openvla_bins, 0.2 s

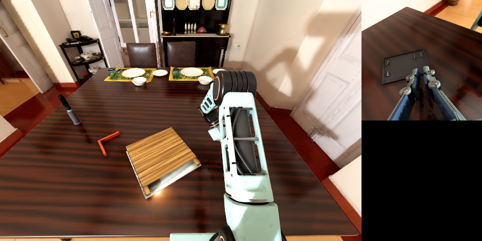R 279 178 732, 53 84 4, -62 42 -67, 10. Base. Camera 688, 0 -75 -66

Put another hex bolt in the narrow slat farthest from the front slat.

148 139 129 123 153 111 19 128 128 128
